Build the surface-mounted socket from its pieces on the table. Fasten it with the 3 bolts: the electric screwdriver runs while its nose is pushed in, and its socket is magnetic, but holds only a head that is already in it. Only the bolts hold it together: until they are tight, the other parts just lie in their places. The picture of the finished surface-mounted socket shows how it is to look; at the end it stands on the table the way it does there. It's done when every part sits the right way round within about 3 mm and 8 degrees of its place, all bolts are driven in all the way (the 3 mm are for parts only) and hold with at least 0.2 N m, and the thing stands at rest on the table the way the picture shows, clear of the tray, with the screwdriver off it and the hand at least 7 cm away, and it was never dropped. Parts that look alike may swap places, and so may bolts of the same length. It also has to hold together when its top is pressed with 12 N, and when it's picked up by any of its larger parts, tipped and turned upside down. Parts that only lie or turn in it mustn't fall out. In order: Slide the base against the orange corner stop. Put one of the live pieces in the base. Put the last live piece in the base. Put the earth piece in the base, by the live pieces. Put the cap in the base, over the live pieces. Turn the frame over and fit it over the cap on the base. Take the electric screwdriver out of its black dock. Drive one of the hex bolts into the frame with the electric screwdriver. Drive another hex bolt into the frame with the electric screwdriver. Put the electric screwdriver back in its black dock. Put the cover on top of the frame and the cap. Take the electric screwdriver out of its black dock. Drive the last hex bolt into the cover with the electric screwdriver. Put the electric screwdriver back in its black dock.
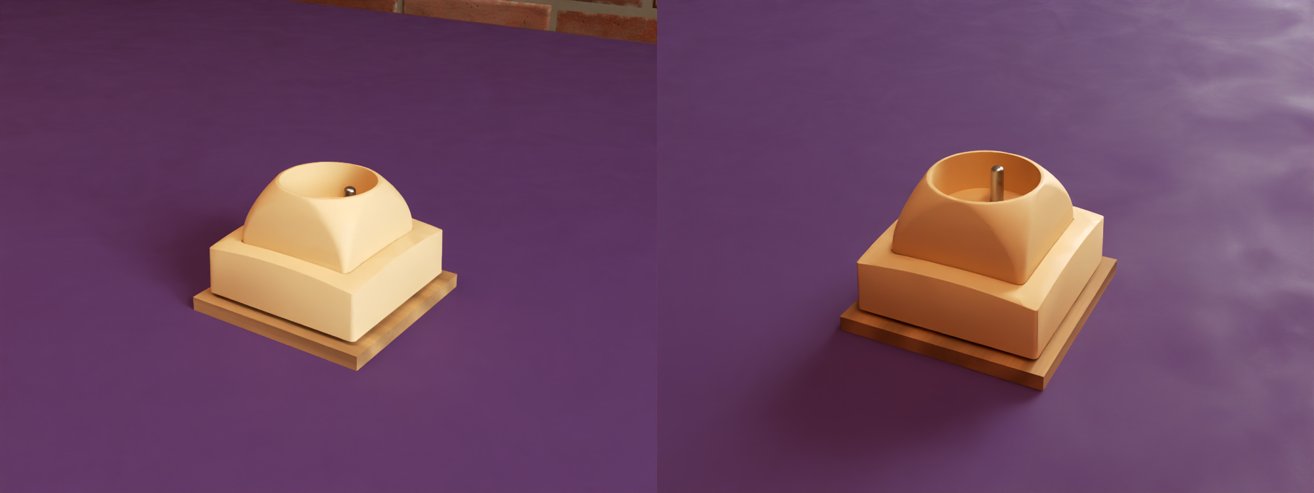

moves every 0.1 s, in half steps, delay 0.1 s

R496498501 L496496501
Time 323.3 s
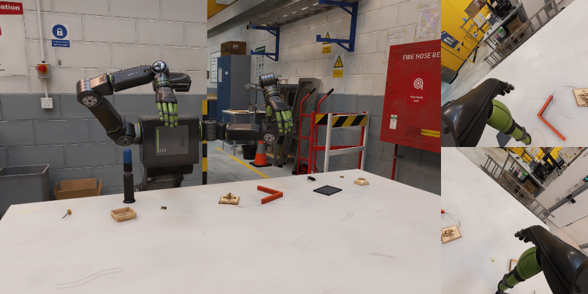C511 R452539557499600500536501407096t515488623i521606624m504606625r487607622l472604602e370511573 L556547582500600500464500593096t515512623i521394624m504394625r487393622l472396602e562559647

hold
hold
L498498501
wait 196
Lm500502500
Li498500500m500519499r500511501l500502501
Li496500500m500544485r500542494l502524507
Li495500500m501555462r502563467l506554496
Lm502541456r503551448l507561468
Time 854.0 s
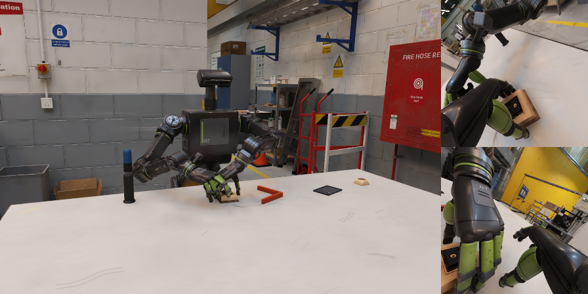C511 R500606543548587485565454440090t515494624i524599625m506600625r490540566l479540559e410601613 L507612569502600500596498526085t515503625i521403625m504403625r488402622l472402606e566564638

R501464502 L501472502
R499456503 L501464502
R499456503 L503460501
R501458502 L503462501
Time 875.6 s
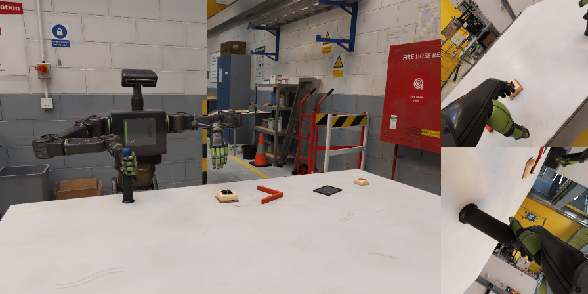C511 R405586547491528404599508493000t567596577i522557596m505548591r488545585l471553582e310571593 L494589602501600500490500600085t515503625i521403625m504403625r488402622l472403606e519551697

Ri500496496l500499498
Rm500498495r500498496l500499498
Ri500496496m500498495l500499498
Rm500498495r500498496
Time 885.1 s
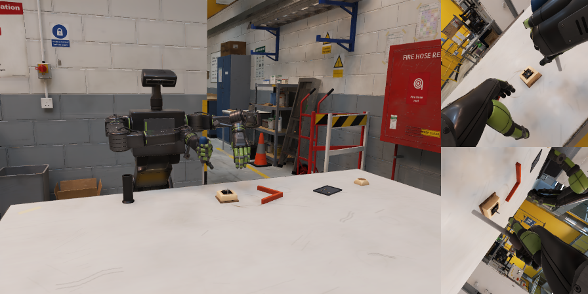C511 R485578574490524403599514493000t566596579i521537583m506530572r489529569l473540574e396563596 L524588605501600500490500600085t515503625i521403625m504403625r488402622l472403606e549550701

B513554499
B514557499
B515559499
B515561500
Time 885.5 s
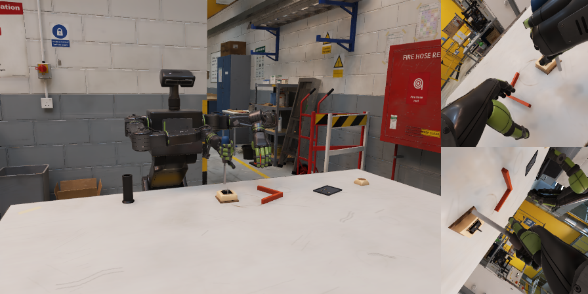C511 R510578577489524403599514492000t566596579i521537583m506530572r489529569l473540574e421563599 L549588608501600500490500600085t515503625i521403625m504403625r488402622l472403606e574550703

B516563500
B516565500
B516566500
B516566499
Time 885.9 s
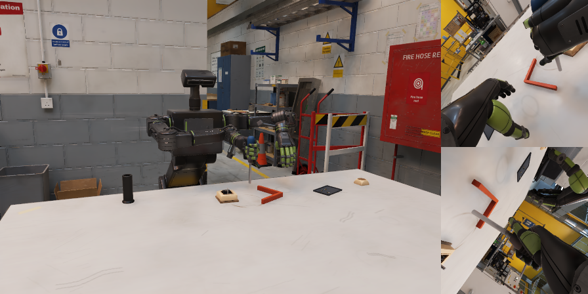C511 R538578581489524403599514492000t566596579i521537583m506530572r489529569l473540574e449563602 L578589611501600500490500600085t515503625i521403625m504403625r488402622l472403606e603550707

B517565499
B517565499
B516564500
B515563500
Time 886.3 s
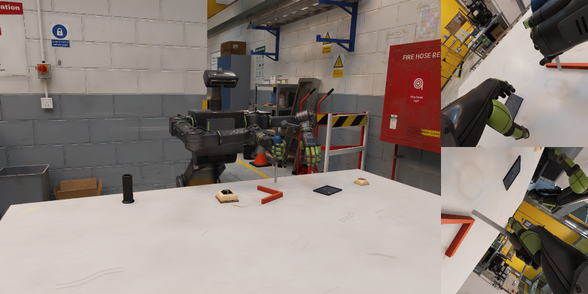C511 R567578583489524403599514492000t566596579i521537583m506530572r489529569l473540574e478563605 L607589614501600500491500600085t515503625i521403625m504403625r488402622l472403606e632550709

B515561500
B515558499
B514555499
B513552499
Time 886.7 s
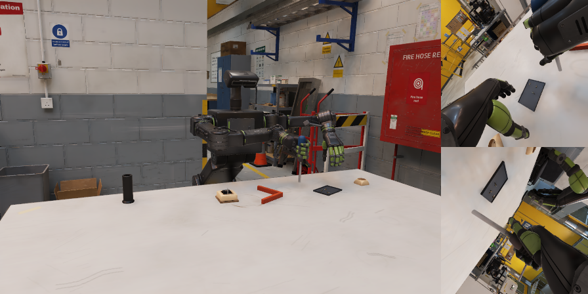C511 R593578586489524403599514492000t566596579i521537583m506530572r489529569l473540574e504563608 L633589617501600500491500600085t515503625i521403625m504403625r488402622l472403606e658550712

B512549500
B512545500
B511541500
B509536500
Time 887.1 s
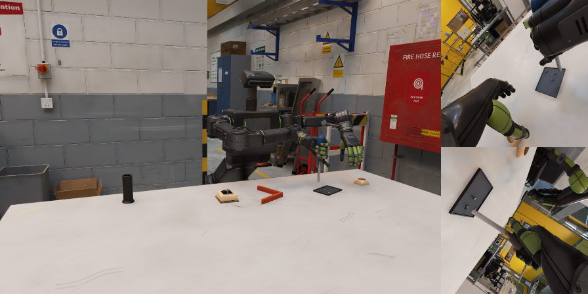C511 R613578589489524403599514492000t566596579i521537583m506530572r489529569l473540574e524563610 L653589619501600500491500600085t515503625i521403625m504403625r488402622l472403606e678550714

B507532500
B506527500
B506521499
B504516500
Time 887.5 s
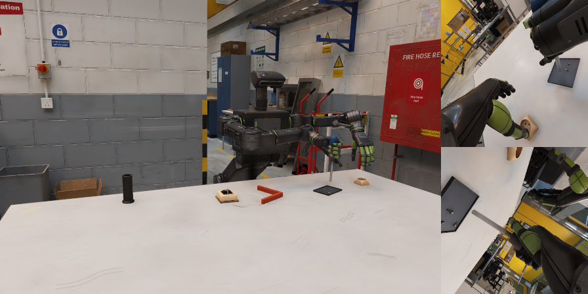C511 R625578590489524403599514492000t566596579i521537583m506530572r489529569l473540574e536563612 L665588621500600500491500600085t515503625i521403625m504403625r488402622l472403606e691550715

B503511500
B501506500
hold
hold
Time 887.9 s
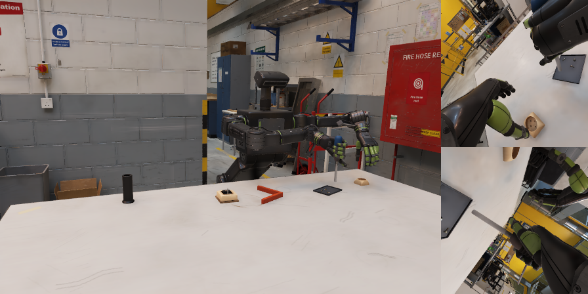C511 R628578590489524404599514492000t566596579i521537583m506530572r489529569l473540574e539563612 L668589621501600500491500600085t515503625i521403625m504403625r488402622l472403606e694550716

hold
hold
hold
hold
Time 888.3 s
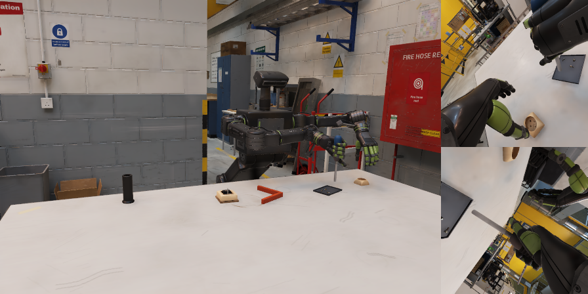C511 R628578590489524404599514492000t566596579i521537583m506530572r489529569l473540574e540563612 L668589621501600500491500600085t515503625i521403625m504403625r488402622l472403606e694550716

hold
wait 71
R496498501
R487502499502500499500
R474508493
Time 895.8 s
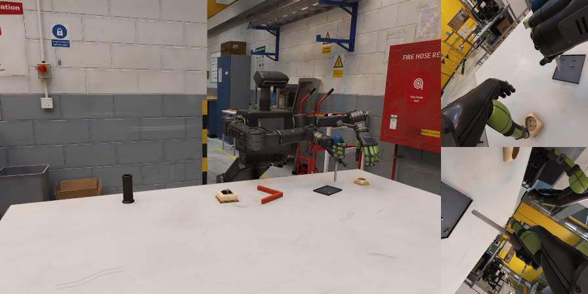C511 R628578590489524404599514492000t566596579i521537583m506530572r489529569l473540574e539563612 L668589621501600500491500600085t515503625i521403625m504403625r488402622l472403606e694550716

R459516487504500500500
R449520485
R457516486504502500500
R469508492
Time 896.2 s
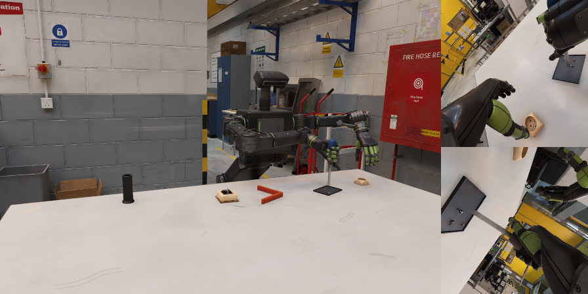C511 R619582587488526404599514492000t566596579i521537583m506530572r489529568l473540574e530566609 L668588621501600500491500600085t515503625i521403625m504403625r488402622l472403606e694550716

R485502499
hold
hold
hold
hold
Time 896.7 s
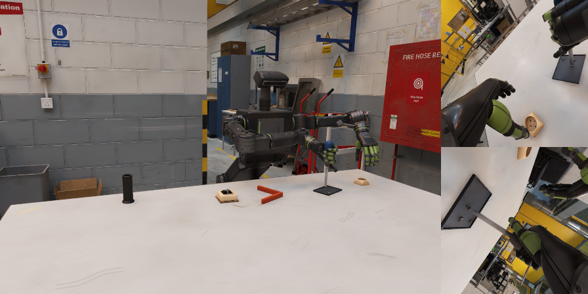C511 R617583587488526404599514492000t566596579i521537583m506530572r489529568l473540574e528566609 L668589621501600500491500600085t515503625i521403625m504403625r488402622l472403606e694550716

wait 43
R500498500502496499500
R500498500502490499500
R503498501502482499500
R505498502500476500500
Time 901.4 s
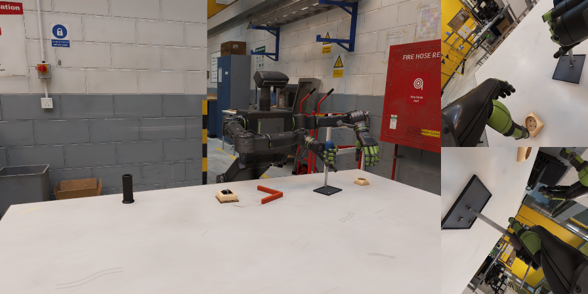C511 R618583587495527404599514499000t566596579i521537583m506530572r489529568l473540574e526566609 L668589621501600500491500600085t515503625i521403625m504403625r488402622l472403606e694550716

R507498502499470498500e461492493
R509498501501466497500
R509498501502464499500
R509496501500464500500
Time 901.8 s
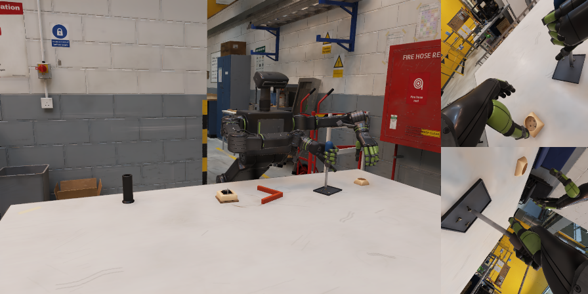C511 R621584587518527405596514522000t566596579i521537583m506530572r489529568l473540574e517565607 L668588621501600500491500600085t515503625i521403625m504403625r488402622l472403606e694551716

R509498501500464500500
R509498501501466497500
R507498502501468497500
R505498502502468499500
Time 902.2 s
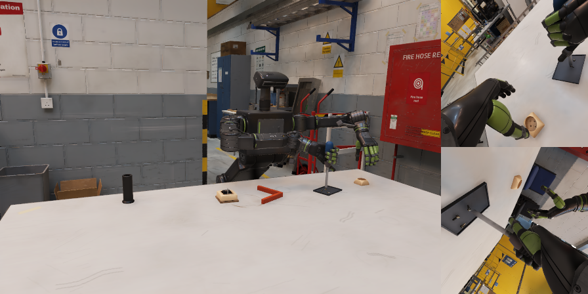C511 R625584587541526413588513546000t566596579i521537583m506530572r489529568l473540574e509564607 L668589621501600500491500600085t515503625i521403625m504403625r488402622l472403606e694551716

R503496503502476499500
R501494504502484499500m500500494
R500500504500490500500
R498502501500496500500
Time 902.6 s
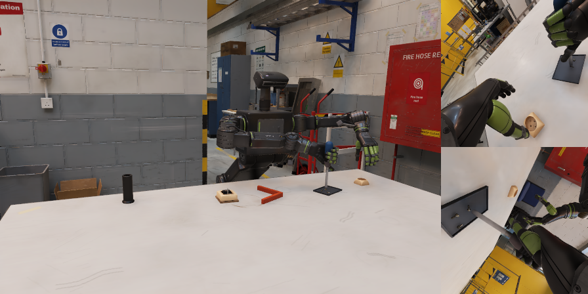C511 R626584588553526419581513557000t566596579i521537583m506530572r489529568l473540574e507560607 L668589621501600500491500600085t515503625i521403625m504403625r488402622l472403606e694551716

R498504501m500501493
R498504501
R496504501
R496502501
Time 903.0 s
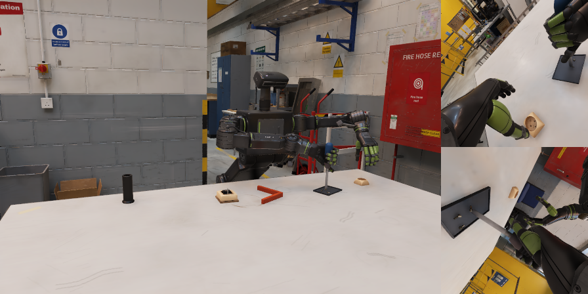C511 R626586588553526420581513558000t566596579i521537583m506530572r489529568l473540574e506562607 L668589621501600500491500600085t515503625i521403625m504403625r488402622l472403606e694551716

R496500501
R496500501
R498500501
hold
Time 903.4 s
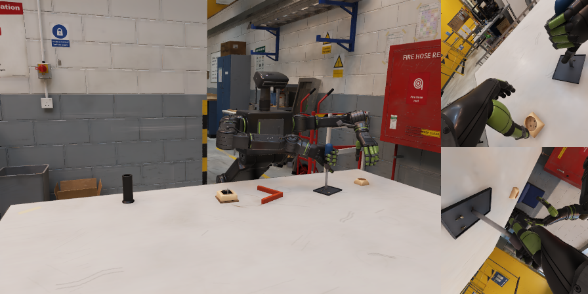C511 R626586588553526420581513558000t566596579i521537583m506530572r489529568l473540574e506562607 L668588621501600500491500600085t515503625i521403625m504403625r488402622l472403606e694551716

hold
hold
hold
R496498501500502500500
R497500503500506500500
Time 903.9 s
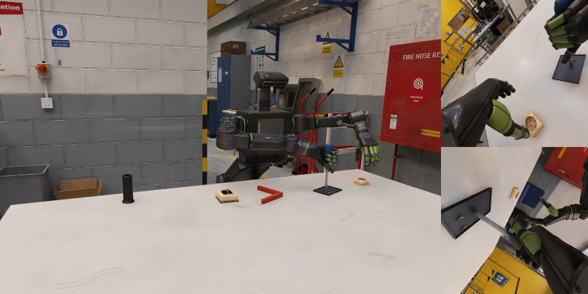C511 R626586588553527419581513557000t566596579i521537583m506530572r489529568l473540574e507562607 L668589621501600500491500600085t515503625i521403625m504403625r488402622l472403606e694551716

R496500506500512500500
R495500510500522500500
R496500512500528500500
R495500515500534500500r500501494
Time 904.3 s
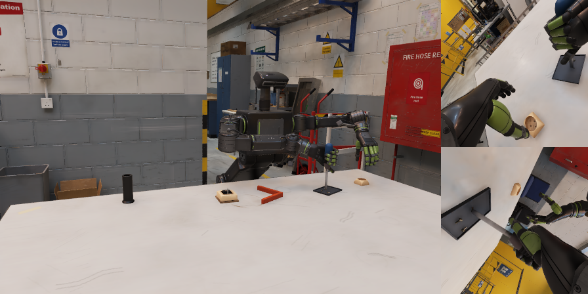C511 R625586589541527413588513545000t566596579i521537583m506530572r489529568l473540574e510566607 L668588621501600500491500600085t515503625i521403625m504403625r488402622l472403606e694551716

R495500515500536500500
R494500517500538500500
R494500517500538500500e560512507
R494498519499538498500
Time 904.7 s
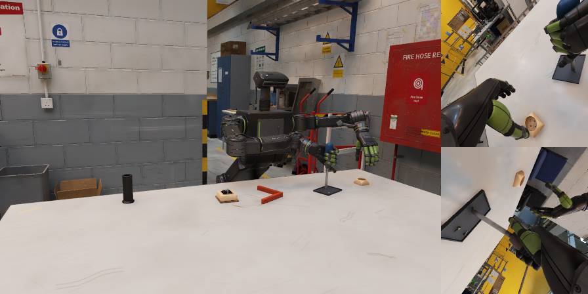C511 R623586591516527405597514520000t566596579i521537583m506530571r489528568l473540574e521570608 L668588621501600500491500600085t515503625i521403625m504403625r488402622l472403606e694551716

R494498519499538498500
R494498519500538500500
R492498520500538500500
R493498522498536501500
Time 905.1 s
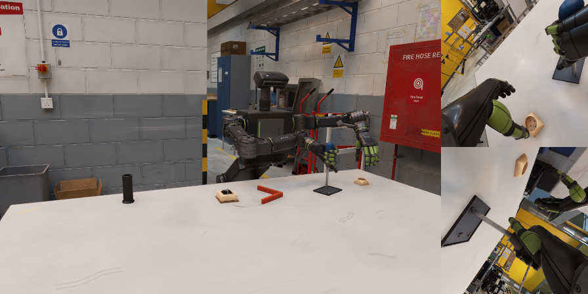C511 R621586595490527404599513493000t566596579i521537583m506530571r489528568l473540574e534572611 L668589621501600500491500600085t515503625i521403625m504403625r488402622l472403606e694551716

R494498519498534501500
R495498515500526500500
R496498512500516500500
R500500511500508500500
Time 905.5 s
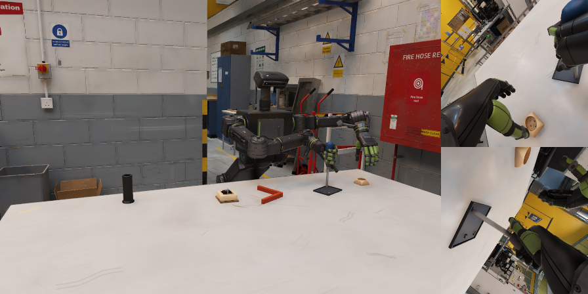C511 R620586598472526408596514475000t566596579i521537583m506530571r489528568l473540574e543573615 L668589621501600500491500600085t515503625i521403625m504403625r488402622l472403606e694551716

R502500510
R499500509
R496500508
R496500508
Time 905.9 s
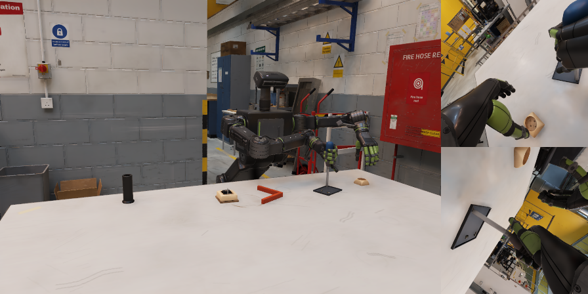C511 R620586600470526408595513473000t565596579i521537583m506530571r489528567l473540574e545573616 L668588621501600500491500600085t515503625i521403625m504403625r488402622l472403606e694551716

Rl500500497
R498498505
R497498503
R497496503
